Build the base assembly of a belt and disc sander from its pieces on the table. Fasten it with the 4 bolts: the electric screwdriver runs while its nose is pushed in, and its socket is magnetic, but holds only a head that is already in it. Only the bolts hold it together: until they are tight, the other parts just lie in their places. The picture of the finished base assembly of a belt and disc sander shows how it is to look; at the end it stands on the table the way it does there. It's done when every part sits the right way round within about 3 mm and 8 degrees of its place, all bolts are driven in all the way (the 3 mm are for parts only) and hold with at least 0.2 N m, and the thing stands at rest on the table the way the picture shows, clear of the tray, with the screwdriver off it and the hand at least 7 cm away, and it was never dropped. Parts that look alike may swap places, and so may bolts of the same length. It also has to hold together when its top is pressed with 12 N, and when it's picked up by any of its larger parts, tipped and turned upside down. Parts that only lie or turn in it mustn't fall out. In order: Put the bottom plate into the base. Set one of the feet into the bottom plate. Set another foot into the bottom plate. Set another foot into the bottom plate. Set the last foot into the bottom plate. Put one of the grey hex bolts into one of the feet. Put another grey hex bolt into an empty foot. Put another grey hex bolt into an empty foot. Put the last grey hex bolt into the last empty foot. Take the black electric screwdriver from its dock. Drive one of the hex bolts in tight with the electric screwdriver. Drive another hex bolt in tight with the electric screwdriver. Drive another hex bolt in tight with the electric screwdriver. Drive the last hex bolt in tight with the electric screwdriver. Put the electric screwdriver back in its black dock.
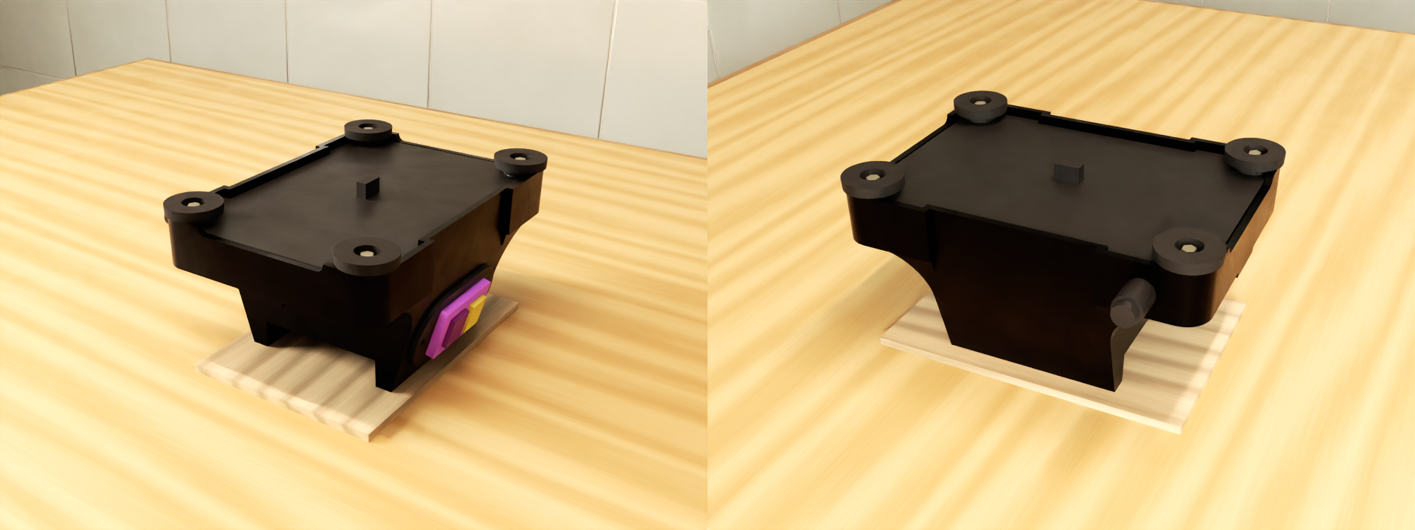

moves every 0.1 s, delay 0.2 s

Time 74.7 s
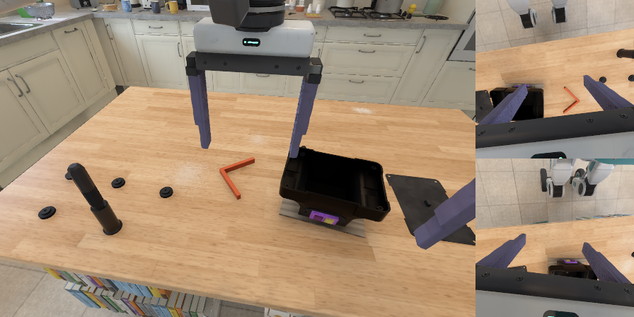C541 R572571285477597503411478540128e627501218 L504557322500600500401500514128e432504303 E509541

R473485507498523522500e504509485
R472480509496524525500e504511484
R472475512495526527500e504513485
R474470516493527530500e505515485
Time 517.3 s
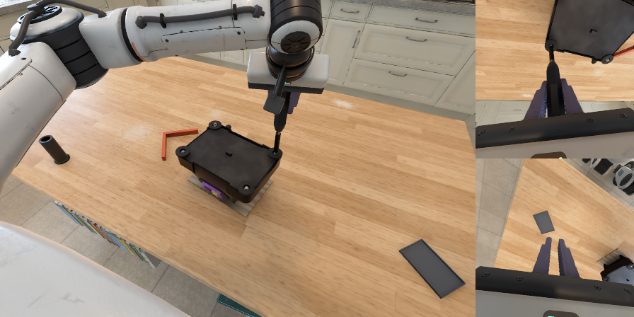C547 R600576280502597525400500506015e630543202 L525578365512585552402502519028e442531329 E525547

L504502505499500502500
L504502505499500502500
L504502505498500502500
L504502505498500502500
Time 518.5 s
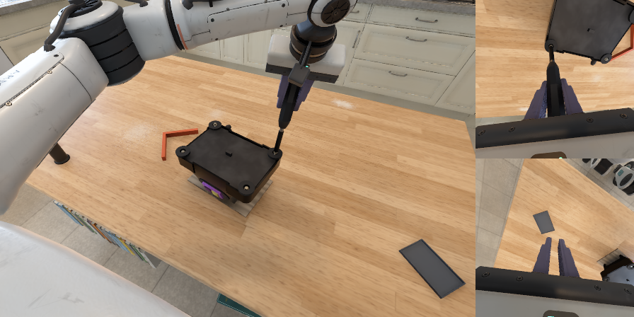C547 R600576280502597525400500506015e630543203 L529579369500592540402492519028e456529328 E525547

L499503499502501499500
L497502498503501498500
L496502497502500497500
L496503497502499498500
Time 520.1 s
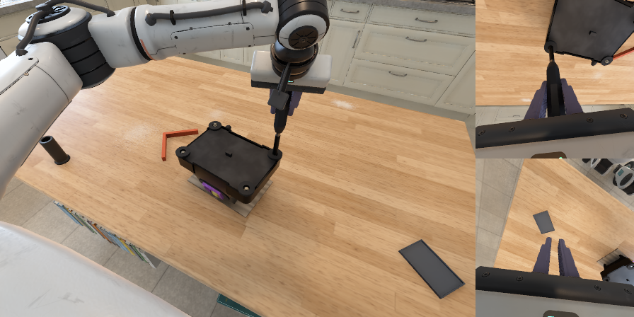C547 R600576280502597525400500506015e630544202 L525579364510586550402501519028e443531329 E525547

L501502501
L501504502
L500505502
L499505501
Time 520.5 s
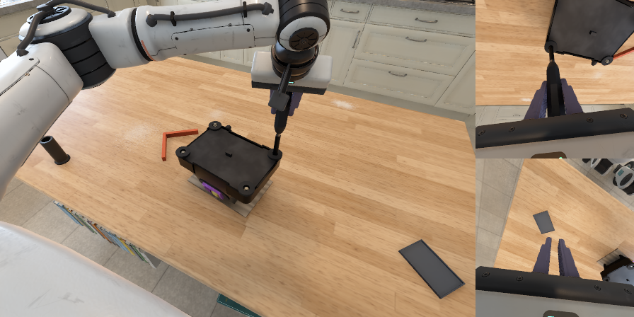C547 R600576280502597525400500506015e630544202 L525580365510586549402500519028e444531329 E525547

L499505501
L499505501
L499505500
hold
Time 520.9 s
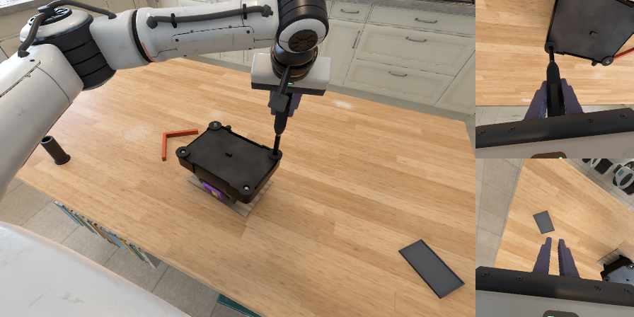C547 R600576280502597525400500506015e630544202 L525580365510586549402501519028e444531329 E525547

L500505500
L501505500
hold
L501505501
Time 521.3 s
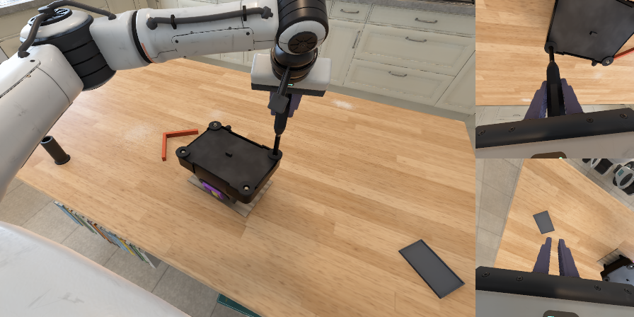C547 R600576280502597525400500506015e630544202 L525581365510586550402500519028e444532329 E525547

L501505502
L500505502
hold
L498505502
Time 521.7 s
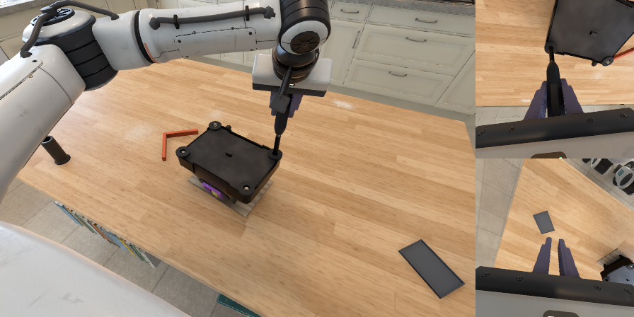C547 R600576280502597525400500506015e630544202 L525581365509586549402500519028e444532329 E525547

L498505501
hold
L499505500
L499505499
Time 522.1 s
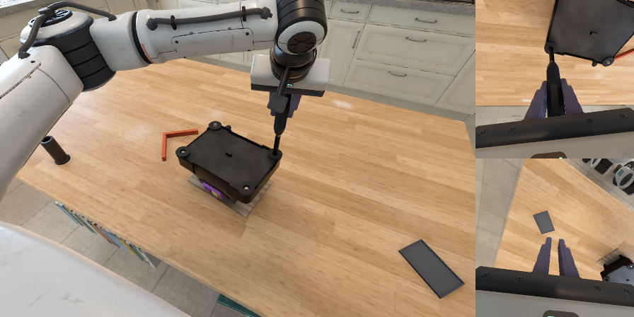C547 R600576280502597525400500506015e630544202 L525581365510586549402501519028e443532329 E525547

L500505499
L501505500
hold
L502505501
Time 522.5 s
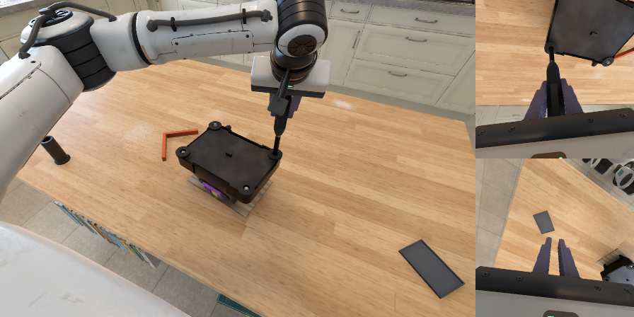C547 R600576280502597525400500506015e630544202 L525581365510586550402500518028e444532329 E525547

L501505502
L500505502
L499505502
L498505501
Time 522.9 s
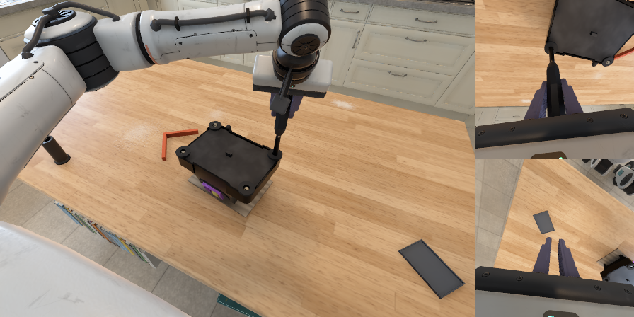C547 R600576280502597525400500506015e630544202 L525581365509586549402500519028e444532329 E525547

hold
L499505500
hold
L500505500
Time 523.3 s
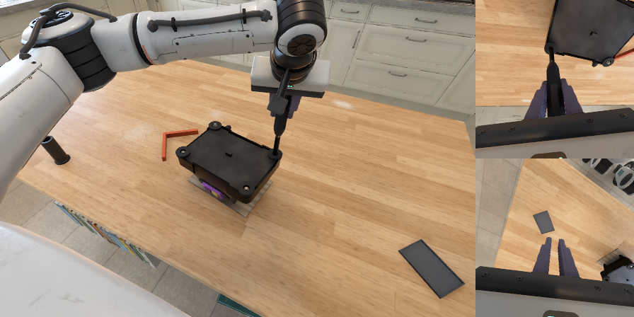C547 R600576280502597525400500506015e630544202 L525581365510586550402501519028e444532329 E525547

L500505501
hold
L500505501
hold
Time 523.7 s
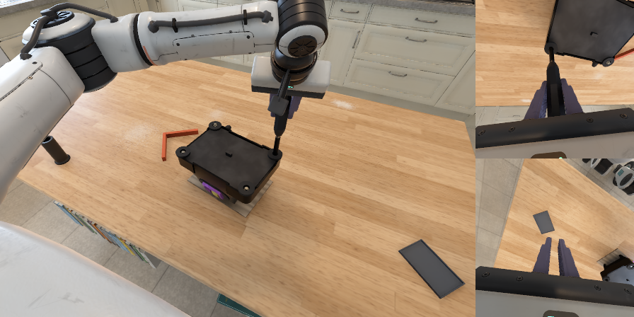C547 R600576280502597525400500506015e630544202 L525582365510586549402500519028e444532329 E525547

L500506501
hold
hold
hold
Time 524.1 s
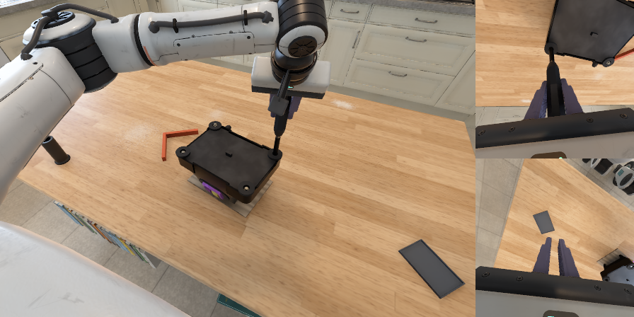C547 R600576280502597525400500506015e630544202 L525582365510586549402500519028e444532329 E525547

L500505500
hold
hold
hold
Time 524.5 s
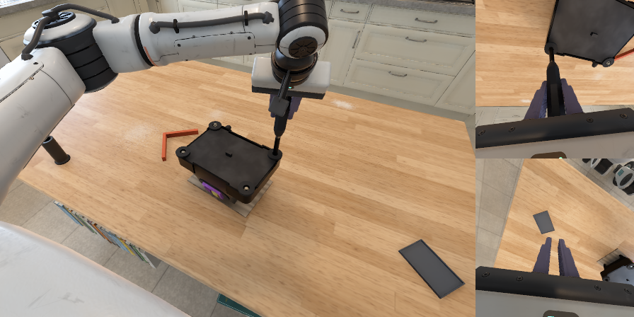C547 R600576280502597525400500506015e630544202 L525582365510586550402500518028e444532329 E525547

hold
hold
hold
hold
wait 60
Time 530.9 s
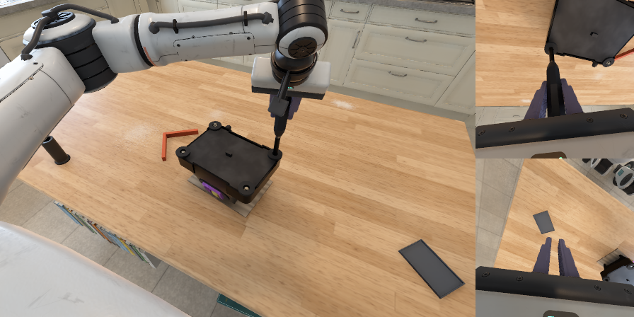C547 R600576280502597525400500506015e630544202 L525582365510586550402500519028e444532329 E525547

hold
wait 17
L500504501
L500497501
L499489501
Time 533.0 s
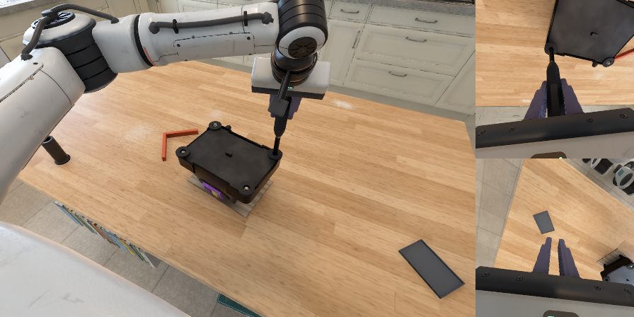C547 R600576280502597525400500506015e630544202 L525582365510586550402500519028e444532329 E525547

L495479504500502500500
L489468508500505500500
L483470512501510500500
L478478517501514500500
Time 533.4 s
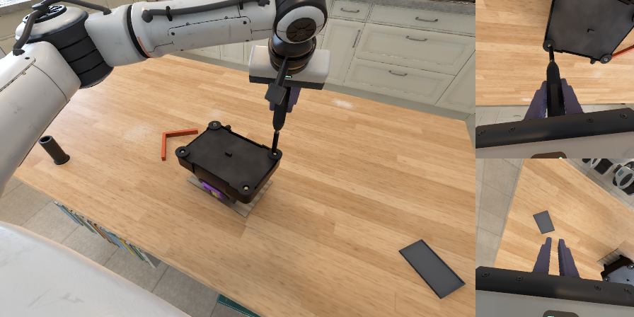C547 R600576280502597525400500506015e630544202 L523574366511587549402500522028e441529329 E525547

L475484520500516500500
L473488520500516500500
L472492520500515500500e467501493
L473494520500515500500
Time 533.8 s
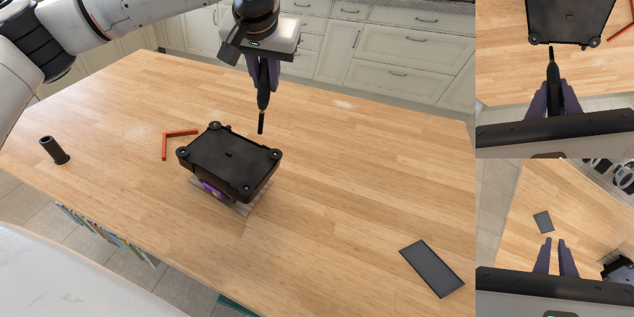C547 R600576280502597525400500506015e630544202 L512567374522587545410500544028e427529327 E525547

L474496519501515500500
L474497518501515500500
L474499517500515500500
L474501517500514500500
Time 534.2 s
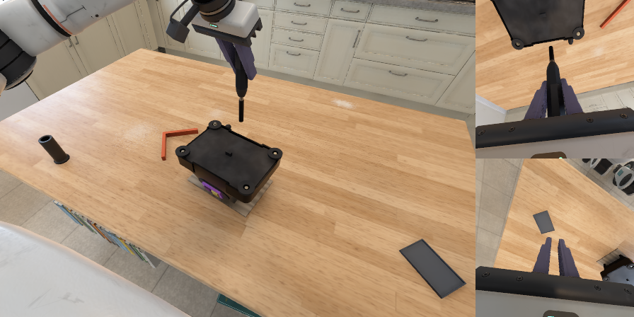C547 R600576280502597525400500506015e630543202 L500565382532586539422500563028e415530323 E525547

L475504516501513501500
L477507515501512501500
L480509514500510500500e492502497
Re500498499 L483512511500508500500
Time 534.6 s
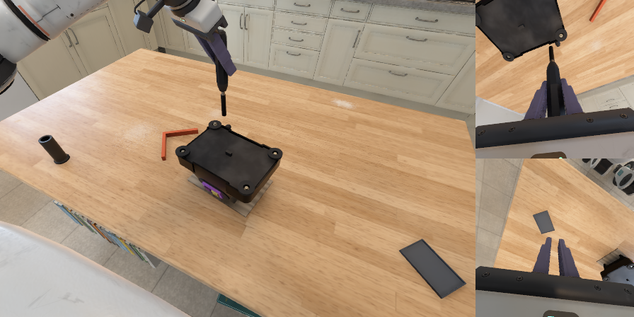C547 R600576280502597525400500506015e630543202 L489567389539587532437500577028e410533321 E525547

L488513507e495504498
L494513503500502501500
L499504501
hold
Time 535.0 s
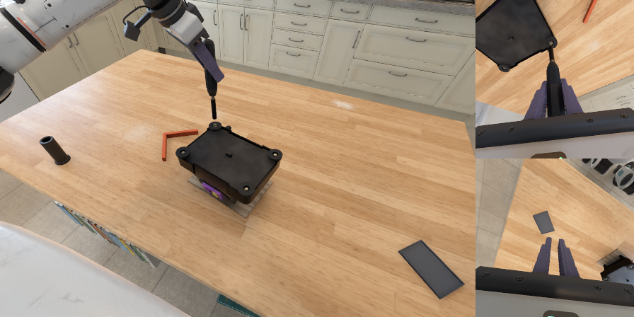C547 R600577280502597525400500506015e630544201 L484574393541587528443500582028e408536320 E525547

hold
hold
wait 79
L499500500500500499500
L498502500500500498500
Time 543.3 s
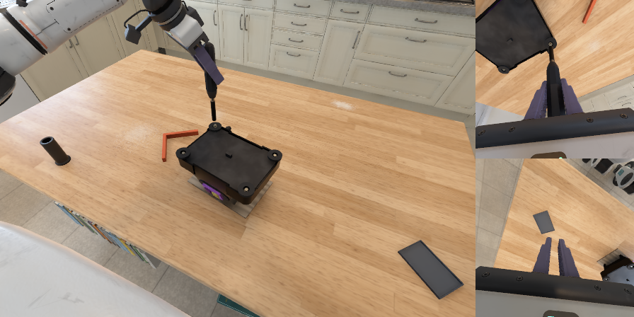C547 R600577280502597525400500506015e630544202 L484574393541587528443500582028e408536320 E525547

L498503500500500498500
L497502501500500498500
L497503501499500498500
L497503500499500498500
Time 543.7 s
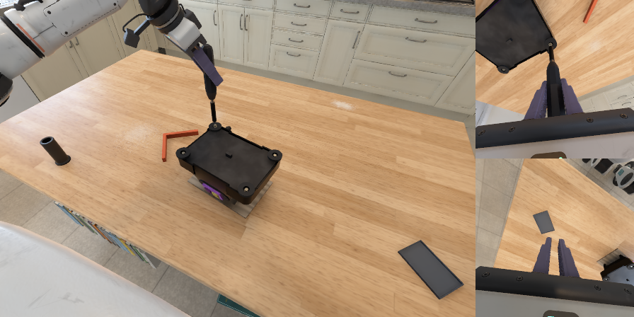C547 R600577280502597525400500506015e630544202 L483576393543586528443502582028e406537320 E525547

L497503500500500498500
L497503501500500497500
L496502501499500497500
L496501501499500497500
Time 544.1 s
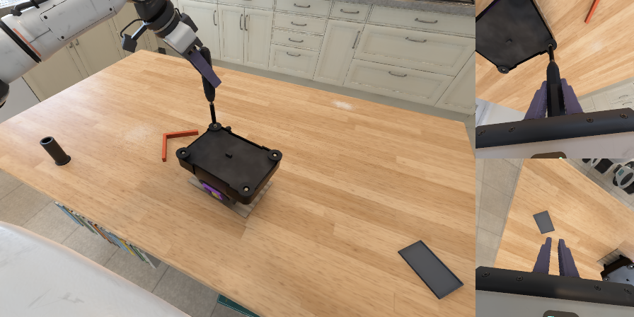C547 R600577280502597525400500506015e630544202 L482578394546584528443504582028e404539319 E525547

L496501501499500496500
L496501501499500496500
L495501501499500496500
L496501500499500497500
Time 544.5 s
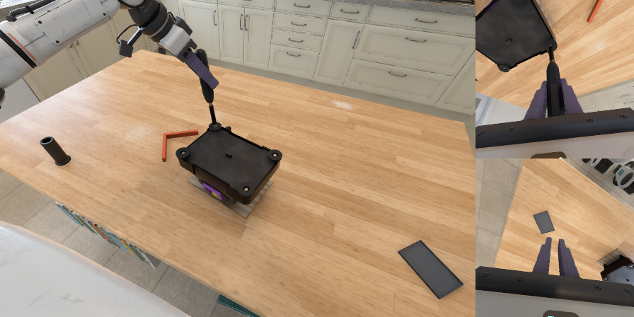C547 R600577280502597525400500506015e630544202 L480579394551582526444509582028e403540317 E525547

L496501500499500497500
L497500501500500497500
L498500501500500498500
L500500499
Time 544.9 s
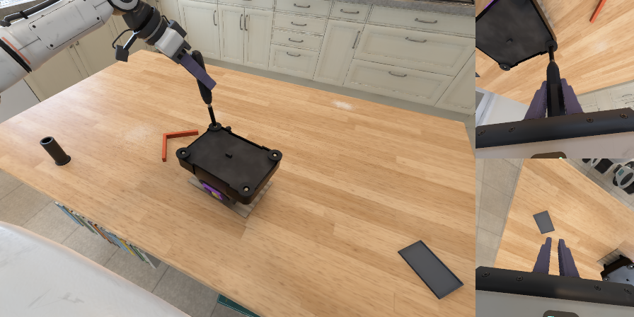C547 R600577280502597525400500506015e630544202 L478579395555580525444512582028e401541316 E525547

L503500499
L504500499
L505499498
L505500498
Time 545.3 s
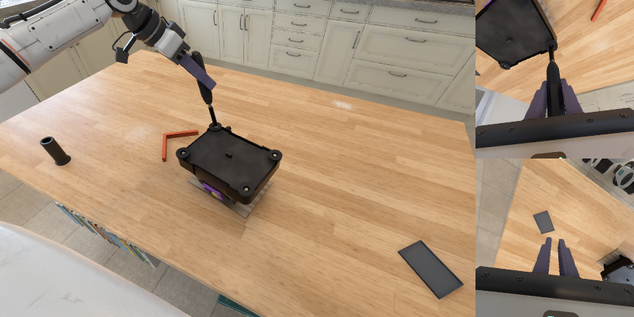C547 R600577280502597525400500506015e630544202 L479580394555579525444513582028e401541316 E525547

L504499499500500501500
L504500499501500502500
L505500498501500502500
L505500498501500503500
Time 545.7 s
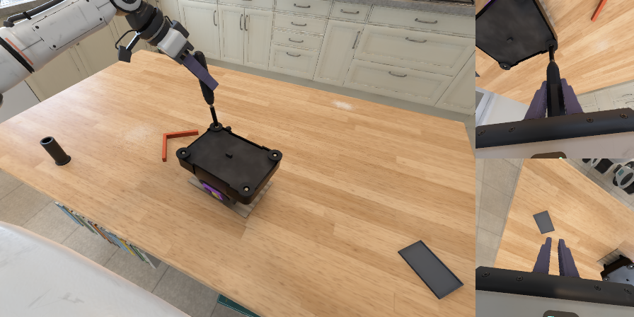C547 R600577280502597525400500506015e630544202 L480579394553581526444511582028e402541317 E525547

L506500499501501503500
L505501499500501503500
L505501499500500503500
L505500499501499503500
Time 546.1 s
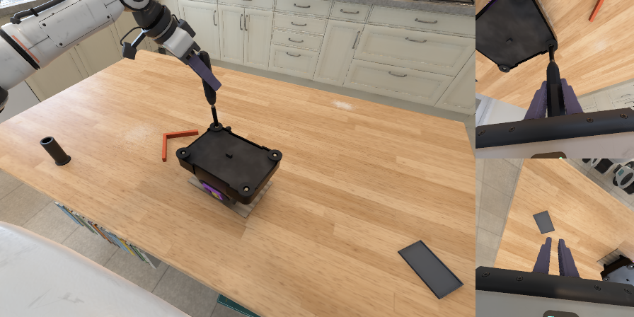C547 R600577280502597525400500506015e630544202 L482579393549583526444506583028e404540319 E525547

L505500498501500503500
L505501499501500503500
L506501499501500503500
L506501499501500503500
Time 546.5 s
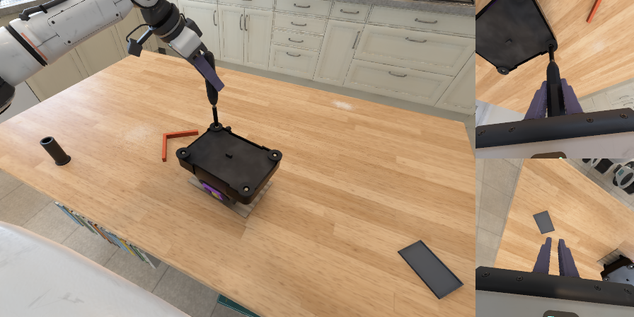C547 R600577280502597525400500506015e630544202 L484579393543586528443502582028e407539320 E525547

L505501499500500503500
L505501499500500503500
L505501499501500503500
L505500499501500503500
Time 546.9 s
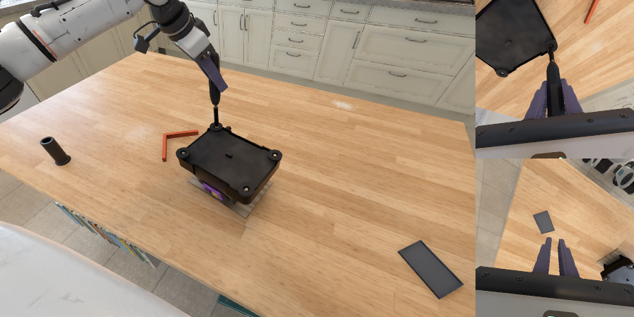C547 R600577280502597525400500506015e630544202 L486580393537588529443497582028e410538321 E525547

L505501499501500503500
L505501499501500503500
L505501499501500503500
L505501499501500503500
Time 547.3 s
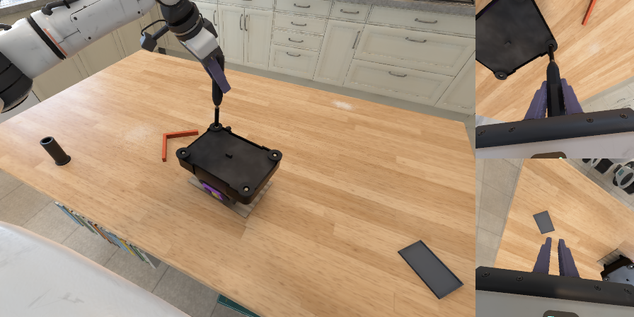C547 R600577280502597525400500506015e630544202 L488580392532590530444492582028e413537323 E525547

L504501499500500502500
L502502500500500501500
L499501501500500499500
L496501501500500498500
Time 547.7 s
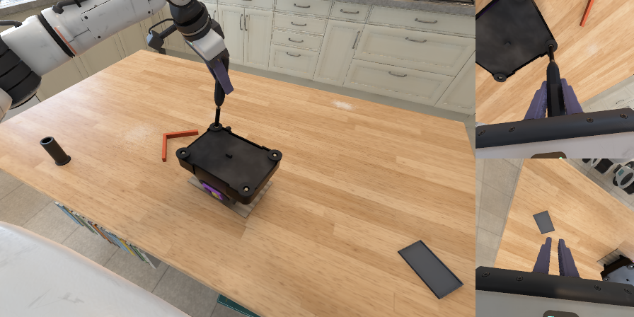C547 R600577280502597525400500506015e630544202 L490581392528591531444489582028e415536324 E525547

L495501502499500497500
L494501502499500497500
L494501502499500497500
L494502501500500498500
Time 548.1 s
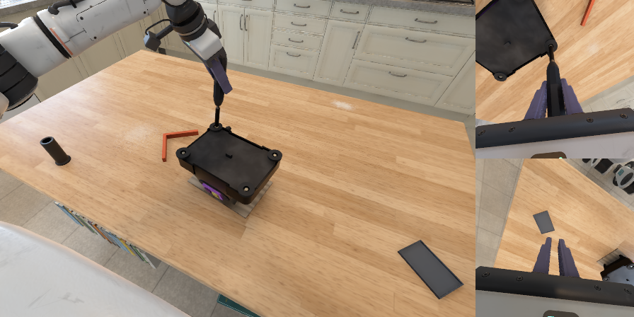C547 R600577280502597525400500506015e630544202 L488580392532590530444492582028e413537323 E525547

L494502501500500498500
L494502502499500498500
L494502502499500498500
L493502502499500498500
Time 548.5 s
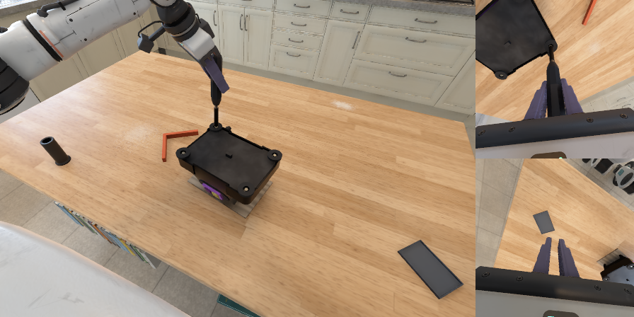C547 R600577280502597525400500506015e630544202 L486580393536588529444496583028e410538322 E525547

L493502502500500498500
L493502502500500499500
L494502502500500499500
hold
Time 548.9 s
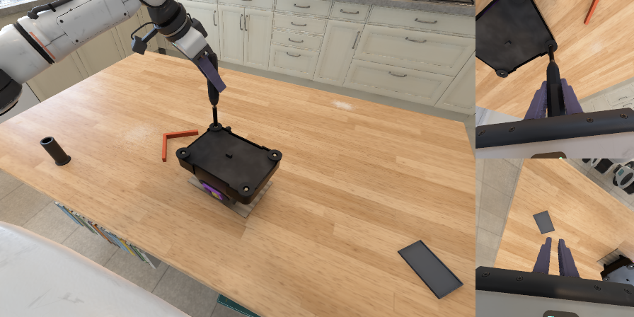C547 R600577280502597525400500506015e630544202 L484580393541587528444499583028e408539321 E525547

L498503501500500500500
L500503500e499497500
L500504500
L500505501
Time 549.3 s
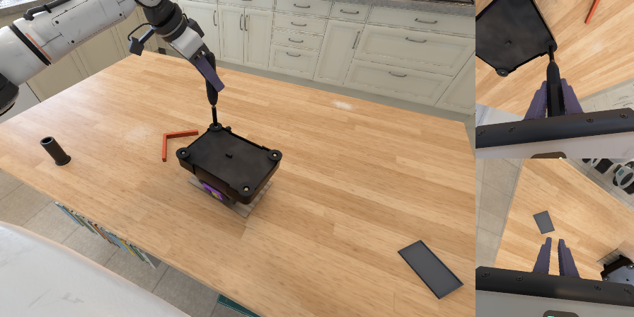C547 R600577280502597525400500506015e630544202 L484579393542586528444501583028e407538320 E525547

L499507501
L499508501
L498507501
L498507501
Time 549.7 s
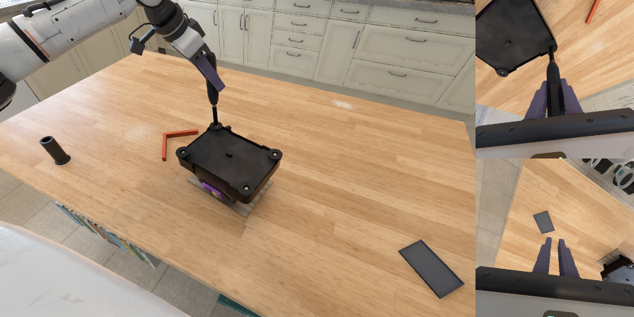C547 R600577280502597525400500506015e630544202 L484580393542586528444501583028e407538320 E525547

L498507500
hold
L499507500
hold
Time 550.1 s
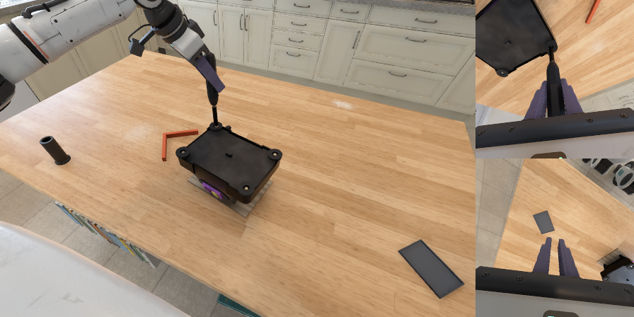C547 R600577280502597525400500506015e630544202 L484580393543586528444501583028e406538320 E525547

L500508500
L500508501
hold
L499508502
L499508502
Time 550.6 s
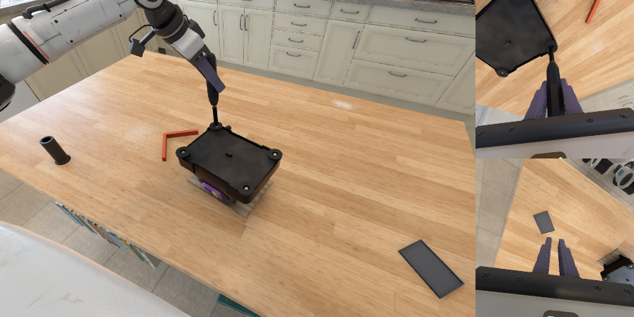C547 R600577280502597525400500506015e630544202 L484580393542586528444500583028e407538320 E525547

L498508502
L497509502
L497509501
L497509500
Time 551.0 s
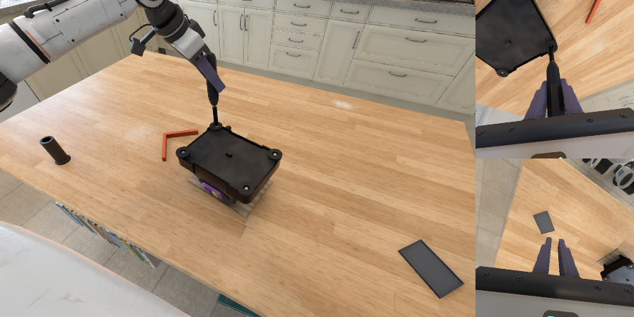C547 R600577280502597525400500506015e630544202 L484580393542586528444501583028e407538320 E525547

L498509499
L499510499
L500510500
hold
